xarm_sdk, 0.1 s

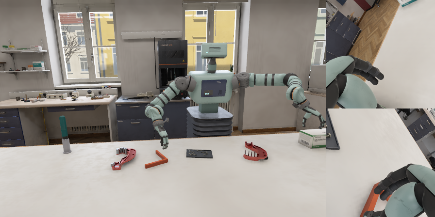R 490 -407 63, 1 -4 -100, 95 31 0, 29, tips 12 19 104, 18 60 105, 3 61 105. L 550 422 158, 0 0 -100, -53 -84 0, 60, tips 13 -3 105, 17 -75 106, 3 -76 105. Base. Camera 1516 -462 515, -97 6 -22, 6 100 -3
right.set_servo_cartesian([490.4, -406.9, 63.0, -179.8, 2.4, 108.1])
right.set_gripper_position(309)
right.move_thumb(12.4, 18.5, 104.3)
right.move_index(17.8, 60.4, 105.0)
right.move_middle(3.1, 60.5, 104.9)
left.set_servo_cartesian([549.6, 421.8, 158.2, -180.0, 0.2, -32.3])
left.set_gripper_position(633)
left.move_thumb(12.8, -3.1, 104.5)
left.move_index(17.4, -75.5, 105.6)
left.move_middle(3.2, -76.0, 105.2)
base.move(0.0, 0.0, 0.0)

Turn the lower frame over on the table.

right.set_servo_cartesian([491.0, -407.3, 62.3, -179.8, 2.3, 108.2])
right.set_gripper_position(311)
right.move_thumb(12.6, 18.3, 104.3)
right.move_index(17.8, 60.5, 105.0)
right.move_middle(3.2, 60.6, 104.8)
left.set_servo_cartesian([550.3, 421.3, 157.9, -179.9, 0.4, -32.3])
left.set_gripper_position(629)
left.move_thumb(12.8, -2.9, 104.5)
left.move_index(17.5, -75.3, 105.6)
left.move_middle(3.3, -76.5, 105.0)
base.move(-0.2, 41.6, 0.0)
